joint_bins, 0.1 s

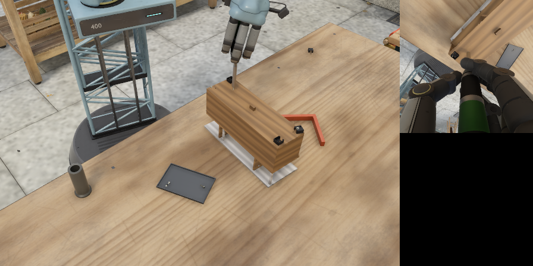R joints -61 27 -38 107 9 59 53, 572 268 1056, -5 -19 -98, 84 -54 6, 26, tips 0 -19 176, 30 -2 175, 0 30 179, -30 -2 175. Torso joints 504. Base. Camera 1377 -184 1638, -65 28 -71, 39 92 0

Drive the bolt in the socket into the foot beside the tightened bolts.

130 129 129 127 129 129 126 19 128 127 129 128 129 129 128 129 129 128 130 129 128 128 128 128
